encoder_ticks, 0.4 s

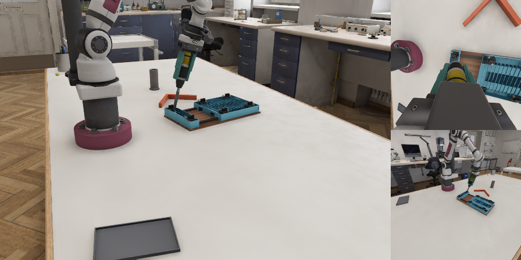R joints -14 24 109 -13 73 -113, 293 101 907, -29 5 -96, 94 21 -27, 34. Camera -106 -1009 1186, 35 86 -38, 93 -38 0
1890,2325,3292,1897,2882,765,34

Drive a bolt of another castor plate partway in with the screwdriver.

1893,2406,3187,1856,2989,735,1
